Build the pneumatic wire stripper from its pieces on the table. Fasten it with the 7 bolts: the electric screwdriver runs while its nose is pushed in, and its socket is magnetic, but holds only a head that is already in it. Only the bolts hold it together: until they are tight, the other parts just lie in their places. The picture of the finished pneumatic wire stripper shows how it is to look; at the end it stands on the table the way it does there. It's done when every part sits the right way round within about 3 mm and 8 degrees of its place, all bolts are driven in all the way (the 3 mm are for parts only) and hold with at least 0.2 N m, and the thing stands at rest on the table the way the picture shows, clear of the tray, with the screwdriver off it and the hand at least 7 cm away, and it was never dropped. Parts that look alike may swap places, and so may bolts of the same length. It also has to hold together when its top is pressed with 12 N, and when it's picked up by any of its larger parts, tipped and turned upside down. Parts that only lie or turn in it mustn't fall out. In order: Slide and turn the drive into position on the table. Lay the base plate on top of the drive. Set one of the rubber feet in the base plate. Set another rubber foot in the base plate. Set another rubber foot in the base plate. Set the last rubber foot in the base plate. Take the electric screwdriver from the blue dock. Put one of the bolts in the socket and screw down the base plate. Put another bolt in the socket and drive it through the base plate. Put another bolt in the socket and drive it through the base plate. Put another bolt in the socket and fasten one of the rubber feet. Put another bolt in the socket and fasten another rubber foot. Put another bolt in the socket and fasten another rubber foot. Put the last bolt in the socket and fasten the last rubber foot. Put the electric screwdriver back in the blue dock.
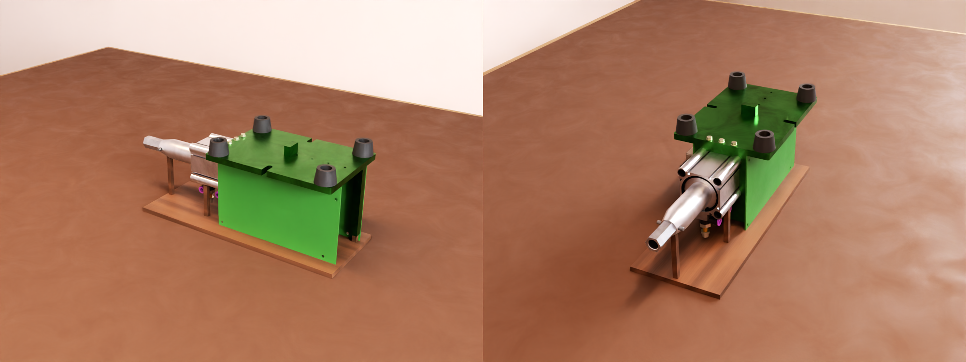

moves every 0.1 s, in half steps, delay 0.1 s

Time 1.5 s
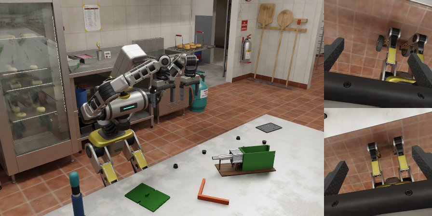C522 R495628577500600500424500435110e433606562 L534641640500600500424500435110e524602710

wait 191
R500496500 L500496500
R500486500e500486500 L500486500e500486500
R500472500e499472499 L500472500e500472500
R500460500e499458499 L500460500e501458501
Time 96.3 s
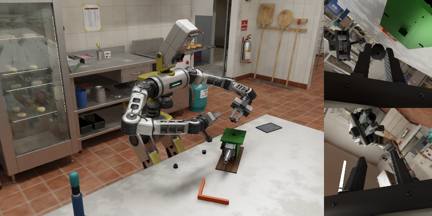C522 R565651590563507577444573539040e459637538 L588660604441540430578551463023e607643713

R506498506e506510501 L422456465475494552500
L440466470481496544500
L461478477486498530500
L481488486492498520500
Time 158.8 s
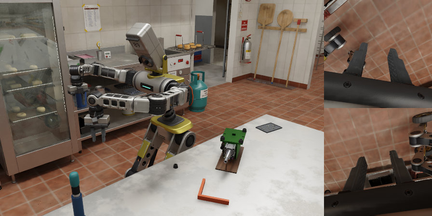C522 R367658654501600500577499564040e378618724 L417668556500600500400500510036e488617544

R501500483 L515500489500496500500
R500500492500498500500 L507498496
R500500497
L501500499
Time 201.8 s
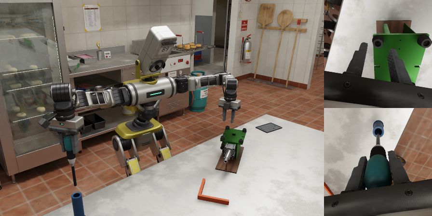C522 R413633468501600500405500531034e403608533 L587669615499600500581500442036e592626686

R503498500 L500500503 B500500504
R511498496500498500500 L501500508500498500500 B500500510
R524498494499496501500 L504500517500496500500 B500500517
R532498491500496503500 L505500521500494500500 B500500523
R535498492501494501500 L504500523500494500500 B500500529
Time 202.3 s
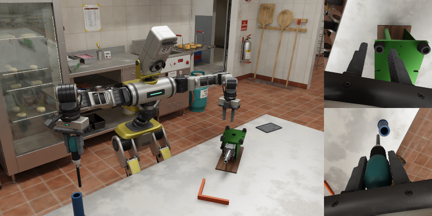C522 R420633466500600500404500527034e408608530 L587669620500600500583500445036e591626691

R535498492500494500500 L502500524500496500500 B500500535
R535498493499494499500 L503500525500496500500 B500500541
R537498496500494500500 L502500526500494500500 B500500547
R537498497500494500500 L501502523498494501500 B500500553
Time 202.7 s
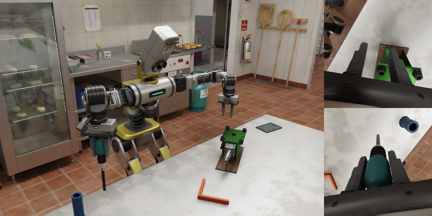C522 R446633460500600501401500512034e427606524 L589669637500600500590500457036e582626708

R534498498498494501500 L501502523498494501500 B500500558
R530498500 L498500521500494500500 B500500562
R528498502500496500500 L496500519 B500500567
R527498502500496500500 L497500518500496500500 B500500571
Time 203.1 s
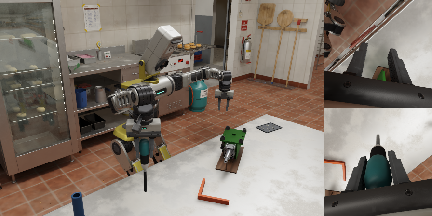C522 R484633459500600500400500492034e455605519 L587669662500600499597500477036e565626731

R525498504500496500500 L496500518500496500500 B500500574
R520498506500496500500 L494500516500496500500 B500500577
R517498506 L494500511 B500500580
R517496507498496501500 L495500510500498500500 B500500583
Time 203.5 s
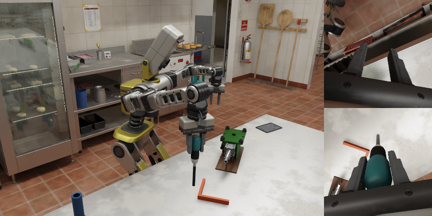C522 R529633469500600501406500467034e488604522 L578669691500600499600500502036e540626752

R515496508 L494500510500496500500 B500500584
R519494512498494500500e528492525 L495500507 B500500585
R507498505500500498500 L497500505 B500500586
L498500504 B500500586
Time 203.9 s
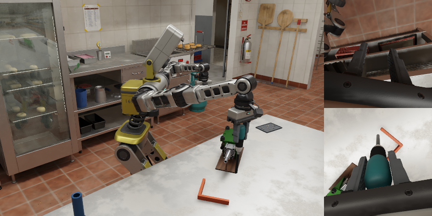C522 R573633492499600500418499442034e522602536 L561669719500600499596500529036e507626766

Re496504494 B500500585
B500500584
R500496502 B500500583
R500494502498496500500 L502500498 B500500582
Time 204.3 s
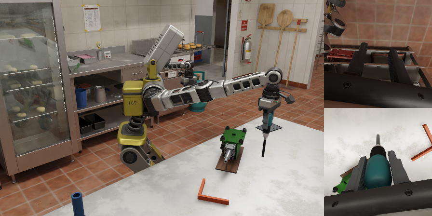C522 R608633523500600500435500424034e547603553 L538669740500600499585500552036e474627772

R494498492500500500500 L503500495 B500500579
R493500487502504501500e493502477 L508500496500502500500 B500500576
R491500484 L510500495 B500500573
R492498483500502500500 L511500496500504500500 B500500569
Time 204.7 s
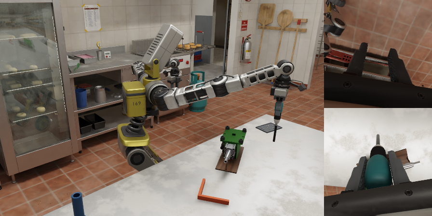C522 R631633558499600500454500411034e565603571 L513669753501600499571500571036e444626770

R491500482500504500500 L511502497 B500500565
R491498479500504500500 L514500496500504500500 B500500560
R490498475500504500500 L515498495500504500500 B500500555
R490498473500504500500 L518498496500504500500 B500500550
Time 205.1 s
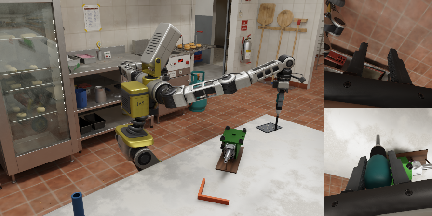C522 R643633588499600500471500404034e577604585 L493669759501600499557500582036e422626763

R491498473500504500500 L520500497502504501500 B500500545
R492498470501504498500 L521500497502506501500 B500500539
R492498466501506499500e492500464 L521500497500506500500 B500500532
R492498465501506501500 L523500497500506500500 B500500526
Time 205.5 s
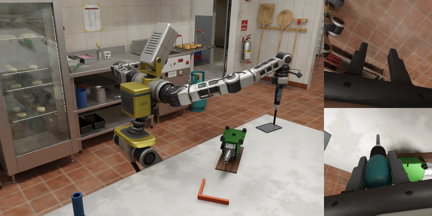C522 R648633606500600500481500402034e583606592 L481669761500600500549500587036e410626758

R493498465501506501500 L523500497500504500500 B500500520
R493498465500506500500 L524500499500504500500 B500500514
R492498463500506500500 L526500498500506500500 B500500507
R493498463500506500500 L524500497500506500500
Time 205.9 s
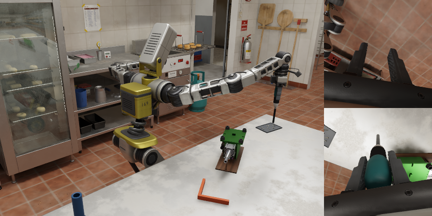C522 R649633609499600500483500401034e585606593 L478669761500600500546500589036e407626757

R494498467500506500500 L520500498500506500500
R495498477 L514500498
R496498490 L508500500
hold
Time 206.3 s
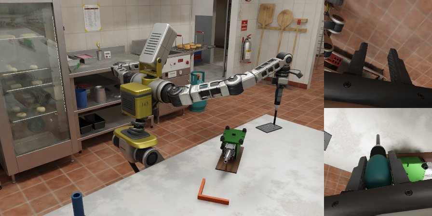C522 R647633603499600500479500402034e584607588 L482669761500600500550500587036e411626759

hold
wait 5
B501500500
B508500500
B519500500
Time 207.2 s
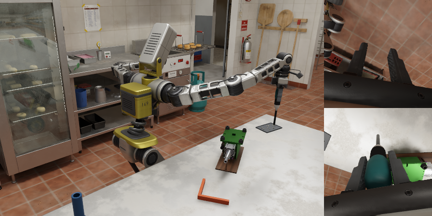C522 R647633603499600500479500402034e584608587 L483669761500600500550500587036e412626760

B533500500
B544500499
B553500499
R500500500 B560500499
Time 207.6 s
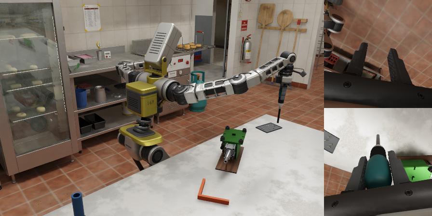C522 R657633611500600500479500402034e593608595 L492669769500600500550500587036e421626768

B564500500
R501498501 B564500500
B561500500
B557500499
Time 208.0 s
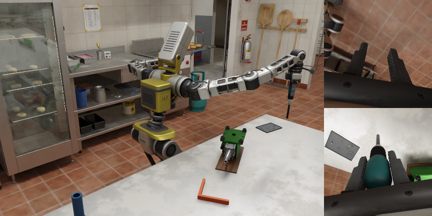C522 R677633628499600500479500402034e613608613 L513669786500600500550500587036e442626785

R497498497 L500500500 B549500499
B539500499
B527500500
R497496500 B515500500
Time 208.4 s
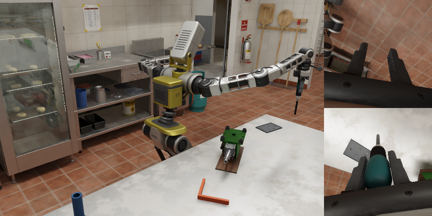C522 R694633642499600500479500402034e630608626 L530669801500600499550501587036e459626799

hold
hold
hold
hold
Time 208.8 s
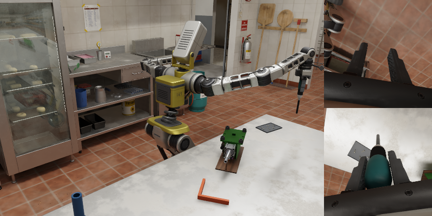C522 R696633644499600500479500402034e633608629 L533669803500600500550500587036e462626802

L500500500
hold
R500498500
hold
hold
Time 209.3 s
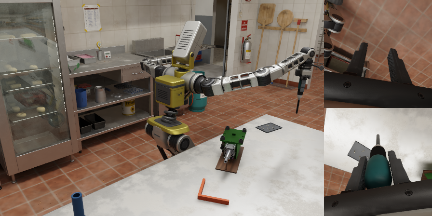C522 R696633644499600500479500402034e633608629 L533669803500600500550500587036e462626802

hold
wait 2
R499498496 L503500500 B500500495
R496498484500502500500 L510500499500502500500 B500500488
R492498469500506500500 L518500496500506500500 B500500479
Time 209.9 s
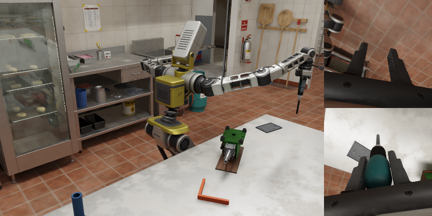C522 R696633642499600500478500402034e632608628 L534669803500600500551500586036e462626802

R489498460500508500500e486498466 L526500495500506500500 B500500470
R486498455500508500500 L531500494500508500500 B500500462
R485498455501506501500 L530500492500508500500 B500500455
R484500458501506501500e483500471 L526500491500506500500 B500500449
